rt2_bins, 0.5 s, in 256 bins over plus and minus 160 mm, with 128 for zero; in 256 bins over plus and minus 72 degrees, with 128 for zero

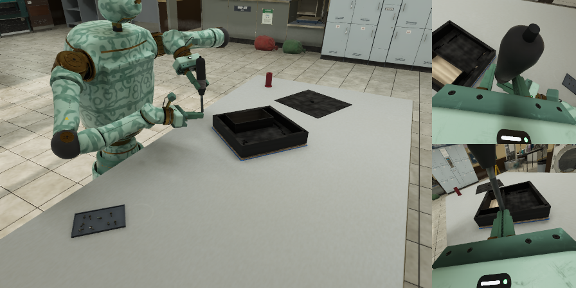R 493 6 911, 56 81 -18, 82 -57 0, 2. L 499 15 1037, 72 -19 -67, -26 -97 0, 35. Base. Camera 1086 -910 1407, -43 75 -50, 87 49 0

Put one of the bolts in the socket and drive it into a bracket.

0 129 128 128 128 128 128 224 128 128 128 128 128 128 255 128 128 128
